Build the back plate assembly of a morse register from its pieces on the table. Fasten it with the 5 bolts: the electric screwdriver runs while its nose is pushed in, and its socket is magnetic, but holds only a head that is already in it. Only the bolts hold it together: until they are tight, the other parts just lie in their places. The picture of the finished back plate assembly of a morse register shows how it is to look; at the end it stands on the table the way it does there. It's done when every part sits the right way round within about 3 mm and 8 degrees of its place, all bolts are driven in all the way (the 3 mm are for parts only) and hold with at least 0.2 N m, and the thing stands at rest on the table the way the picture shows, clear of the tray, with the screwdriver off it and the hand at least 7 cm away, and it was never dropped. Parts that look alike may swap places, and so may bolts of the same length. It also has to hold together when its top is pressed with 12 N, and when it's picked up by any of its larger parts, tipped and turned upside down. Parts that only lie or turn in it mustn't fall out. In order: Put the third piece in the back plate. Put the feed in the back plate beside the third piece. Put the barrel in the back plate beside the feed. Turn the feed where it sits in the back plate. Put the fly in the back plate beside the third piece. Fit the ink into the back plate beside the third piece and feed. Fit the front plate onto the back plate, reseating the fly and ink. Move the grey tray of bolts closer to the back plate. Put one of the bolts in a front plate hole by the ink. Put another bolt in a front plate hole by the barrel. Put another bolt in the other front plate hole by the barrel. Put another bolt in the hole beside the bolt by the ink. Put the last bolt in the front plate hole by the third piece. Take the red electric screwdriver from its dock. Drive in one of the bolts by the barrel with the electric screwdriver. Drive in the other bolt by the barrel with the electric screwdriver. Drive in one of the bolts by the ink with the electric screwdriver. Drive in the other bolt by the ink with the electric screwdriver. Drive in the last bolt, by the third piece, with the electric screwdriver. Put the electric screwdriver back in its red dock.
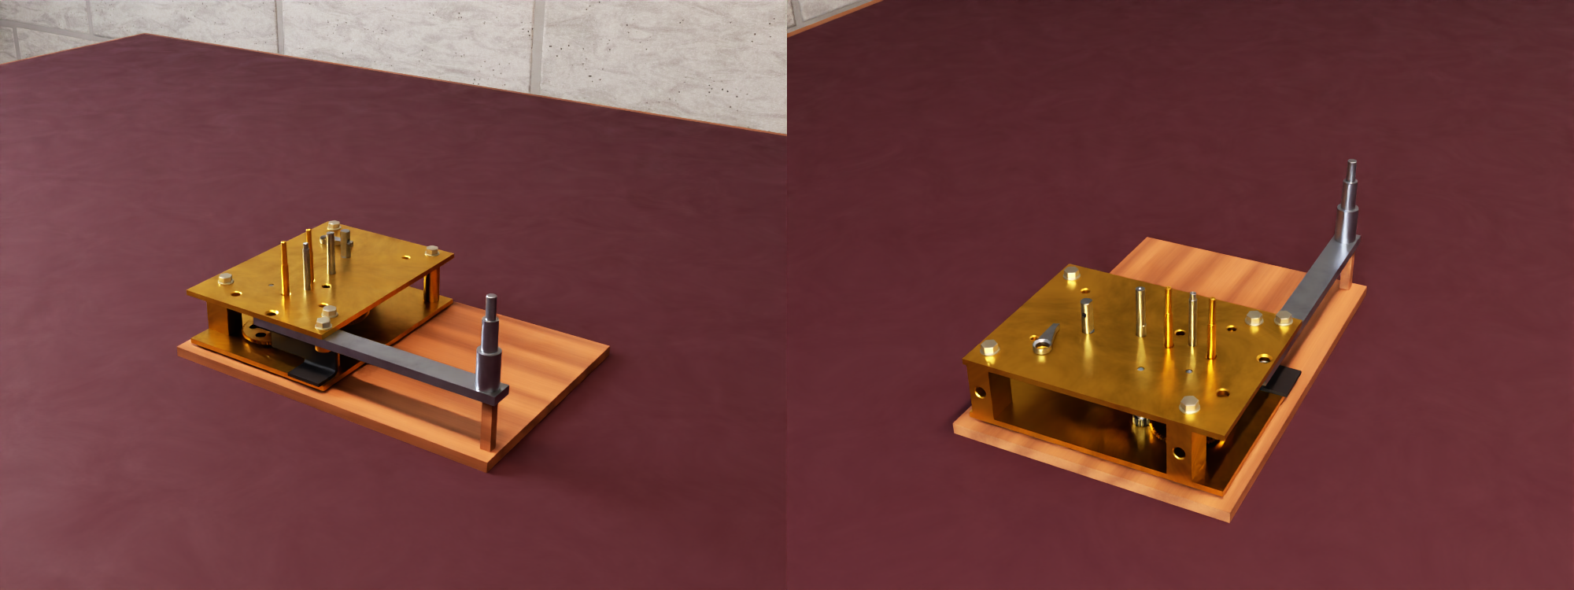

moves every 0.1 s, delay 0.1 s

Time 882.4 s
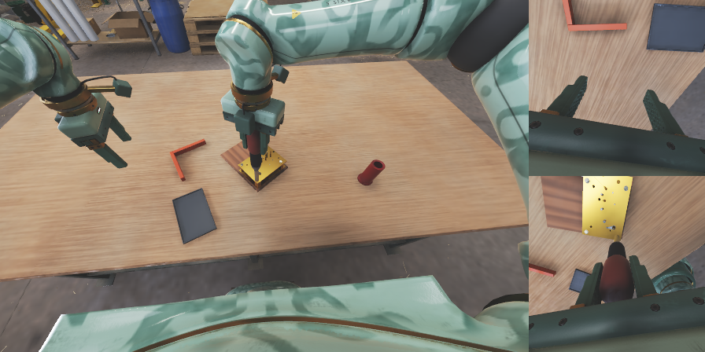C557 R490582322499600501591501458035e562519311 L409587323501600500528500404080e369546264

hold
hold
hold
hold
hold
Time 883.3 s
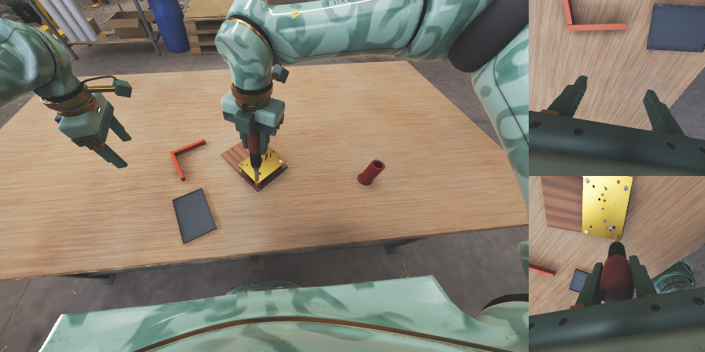C557 R490582322499600501591501458035e562519311 L409587323501600500528500404080e369546264

hold
hold
hold
hold
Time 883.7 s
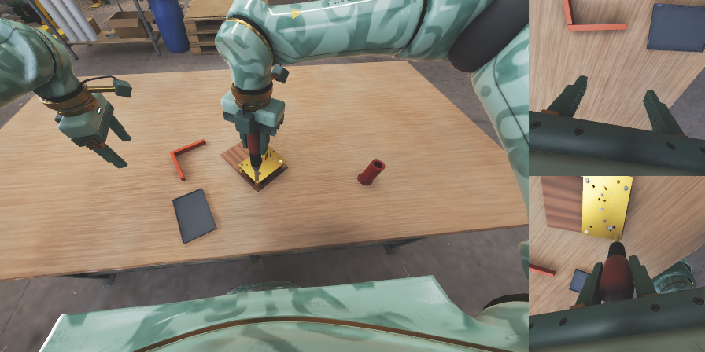C557 R490582322499600501591501458035e562519311 L409587323501600500528500404080e369546264

hold
hold
hold
hold
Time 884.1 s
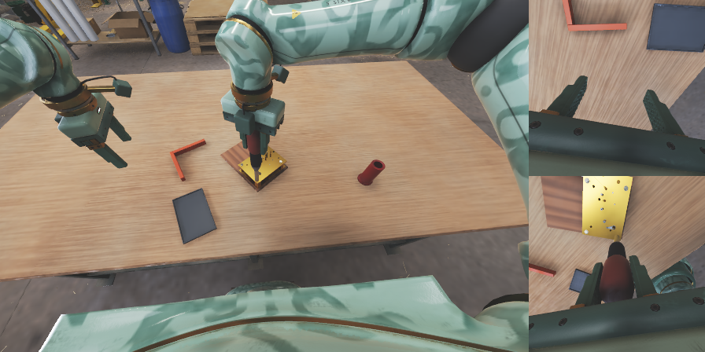C557 R490582322499600501591501458035e562519311 L409587323501600500528500404080e369546264

hold
hold
hold
hold
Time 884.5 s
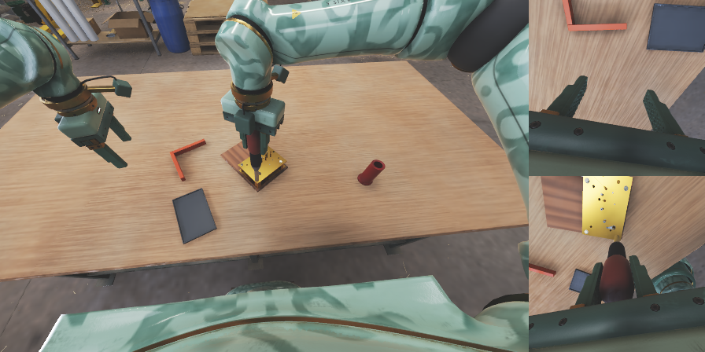C557 R490582322499600501591501458035e562519311 L409587323501600500528500404080e369546264

hold
hold
hold
hold
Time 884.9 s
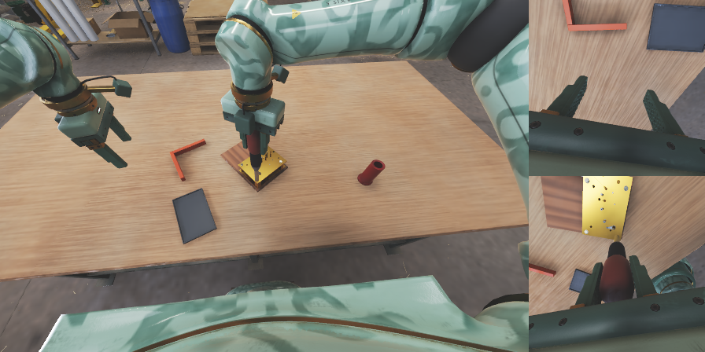C557 R490582322499600501591501458035e562519311 L409587323501600500528500404080e369546264

hold
hold
hold
hold
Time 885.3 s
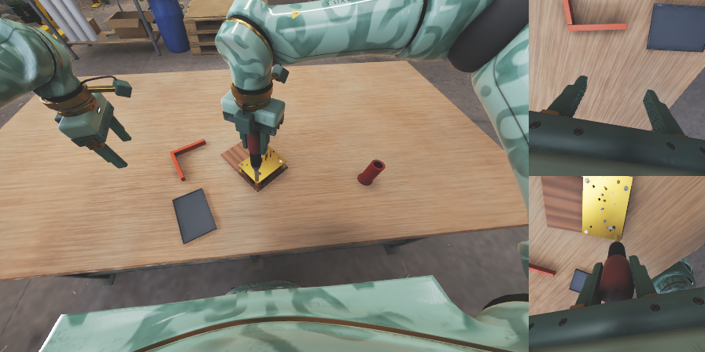C557 R490582322499600501591501458035e562519311 L409587323501600500528500404080e369546264

hold
hold
hold
hold
